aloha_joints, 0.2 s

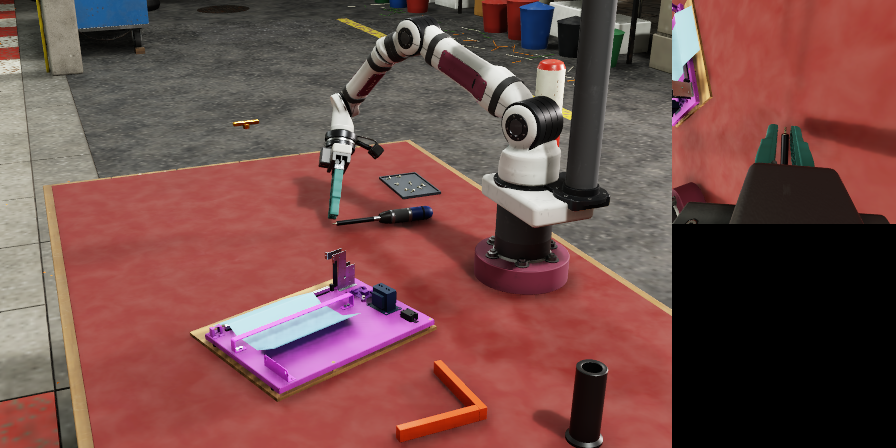R joints 70 62 73 4 90 -100, 245 -336 797, 32 55 -77, -11 -79 -61, 14. Camera 795 1218 1456, -31 -87 -38, -94 34 -2
[1.224, 1.090, 1.272, 0.065, 1.563, -1.740, 0.18]

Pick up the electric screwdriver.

[1.263, 1.060, 1.295, 0.071, 1.606, -1.671, 0.28]
